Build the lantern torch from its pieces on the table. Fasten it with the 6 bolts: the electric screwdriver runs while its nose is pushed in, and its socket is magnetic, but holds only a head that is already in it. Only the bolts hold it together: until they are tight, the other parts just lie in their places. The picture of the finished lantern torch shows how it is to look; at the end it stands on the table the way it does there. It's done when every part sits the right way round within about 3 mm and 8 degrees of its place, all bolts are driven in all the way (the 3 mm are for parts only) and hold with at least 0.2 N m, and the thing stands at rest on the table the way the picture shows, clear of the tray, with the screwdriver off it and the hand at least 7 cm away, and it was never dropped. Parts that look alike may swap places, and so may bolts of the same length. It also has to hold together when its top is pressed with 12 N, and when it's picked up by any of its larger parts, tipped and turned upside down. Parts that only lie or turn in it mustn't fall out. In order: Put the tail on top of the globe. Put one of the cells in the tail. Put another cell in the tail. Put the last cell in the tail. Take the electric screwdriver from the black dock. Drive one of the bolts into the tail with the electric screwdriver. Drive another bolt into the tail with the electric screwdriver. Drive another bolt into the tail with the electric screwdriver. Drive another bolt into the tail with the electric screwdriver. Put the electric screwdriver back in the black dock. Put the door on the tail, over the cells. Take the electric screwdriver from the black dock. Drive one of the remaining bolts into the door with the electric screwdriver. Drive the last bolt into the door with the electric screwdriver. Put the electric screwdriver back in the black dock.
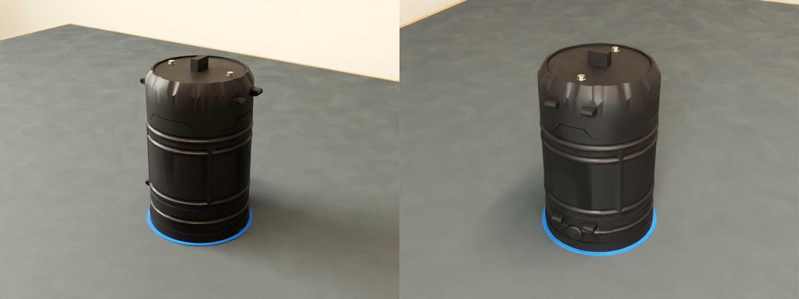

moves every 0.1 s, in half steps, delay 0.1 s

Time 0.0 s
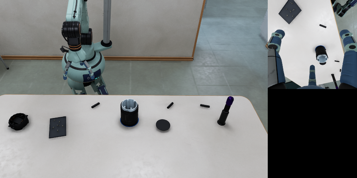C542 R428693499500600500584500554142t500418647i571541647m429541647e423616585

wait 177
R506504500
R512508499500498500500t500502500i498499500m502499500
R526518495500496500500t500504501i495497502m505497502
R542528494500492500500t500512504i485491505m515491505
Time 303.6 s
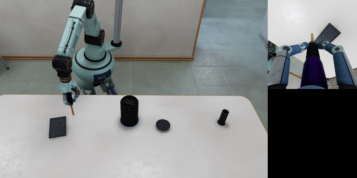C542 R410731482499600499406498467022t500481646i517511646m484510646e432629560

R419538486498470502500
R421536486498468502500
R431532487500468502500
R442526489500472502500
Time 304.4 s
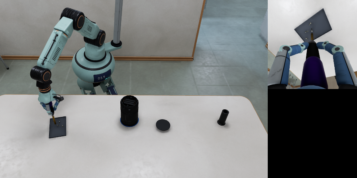C542 R384743477499600497424497435022t500481646i517511646m484510646e418641549

hold
hold
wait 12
R506498498
R512500497
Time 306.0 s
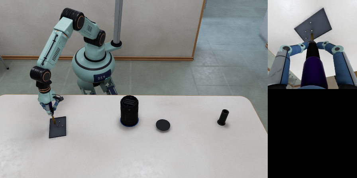C542 R384743477498600498424497435022t500481646i517511646m484510646e417641549

R514502497
R514504497
R510506498
R504506500
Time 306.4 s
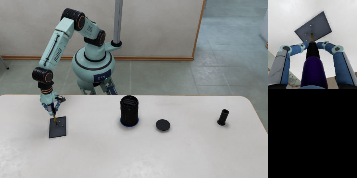C542 R387744476498600498424497435022t500481646i517511646m484510646e419641548

R500506500500512500500
R500502500500528500500
R500500500500544500500
R500500500500558500500
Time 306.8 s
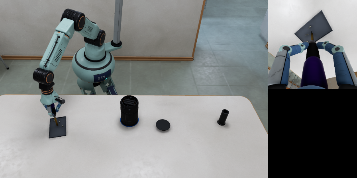C542 R387745476498600498416497446022t500481646i517511646m484510646e419641548

R500500500500564500500
R500500500500564500500
R502500500500558500500
R502500500500550500500
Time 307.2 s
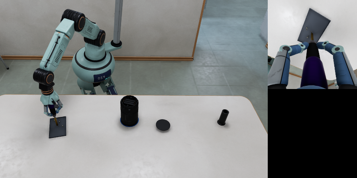C542 R387745476497600499400497491022t500481646i517511646m484510646e419642547

R500500500500530500500
hold
R500500500500502500500
hold
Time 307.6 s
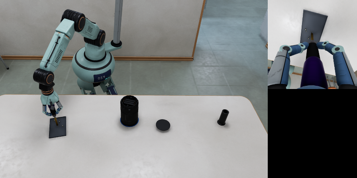C542 R388745476497600500400497509022t500481646i517511646m484510646e419642547

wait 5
Rm537480467
hold
hold
R500498500
hold
R504496496i463476466
R508496492
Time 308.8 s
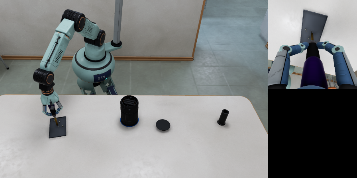C542 R388745476497600500400497509022t500481646i517511646m485510646e419642547

R513498487
R519498481
R523498475
R523500475
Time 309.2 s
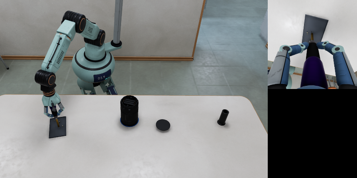C542 R391745472497600500400497509022t500481646i517511646m485510646e420643546

R521500477m536479467
R521498477
R521498475
R521500477498502500500
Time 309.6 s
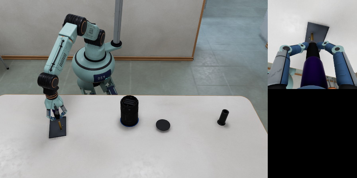C542 R396745467497600500400497509022t500481646i517511646m484510646e422646543

R519500481498510500500
R517500487500520500500
R514500491500528500500
R514500491500528500500t500531480
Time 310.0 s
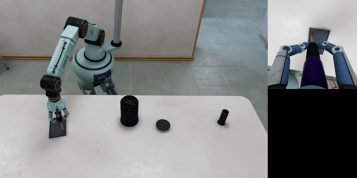C542 R400745463497600500402497520022t500481646i517511646m484510646e423649541

R514500491500522500500
R512500491500512500500
R508498494
Ri463475466
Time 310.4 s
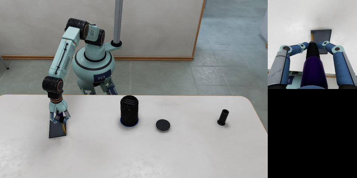C542 R402745462497600501406497533022t500481646i517511646m485510646e424650540

R500496500
R496490500
R492488508498500498500
R491486520
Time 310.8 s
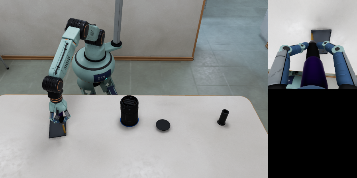C542 R402744461497600501406497533022t500481646i517510646m485510646e424650540

R491486524
hold
hold
hold
